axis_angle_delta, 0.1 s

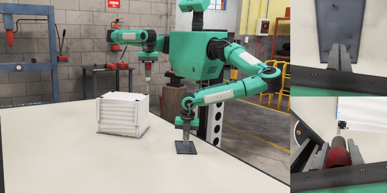R 451 12 328, 0 1 -100, 78 -62 -1, 36. L 485 369 42, -5 -5 -100, -68 74 -1, 2. Base. Camera 1371 1210 559, -58 -78 -24, -80 60 2

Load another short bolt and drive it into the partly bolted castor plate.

right position: 0.0 -0.1 -0.3; rotation: -1.00 0.01 0.00 0.6; gripper: 2.7
left position: 0.0 0.0 0.0; gripper: 0.0
base: 0.0 0.0 0.0
